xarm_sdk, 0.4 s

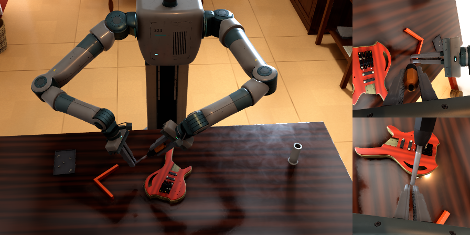R 574 -194 107, 13 40 -91, 94 -33 -1, 8. L 610 -91 224, -20 -59 -78, -25 -74 62, 27. Base. Camera 1805 -134 1547, -72 7 -69, 8 100 3
right.set_servo_cartesian([573.7, -193.9, 106.7, -179.6, -24.9, 70.7])
right.set_gripper_position(53)
left.set_servo_cartesian([609.9, -90.6, 223.7, 141.4, 0.1, -19.0])
left.set_gripper_position(181)
base.move(0.0, 0.0, 0.0)

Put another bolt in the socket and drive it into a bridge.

right.set_servo_cartesian([549.2, -264.5, 122.7, -177.1, -19.9, 62.7])
right.set_gripper_position(60)
left.set_servo_cartesian([605.0, -64.8, 242.7, 152.0, 0.1, -18.9])
left.set_gripper_position(0)
base.move(0.0, -0.1, 0.0)
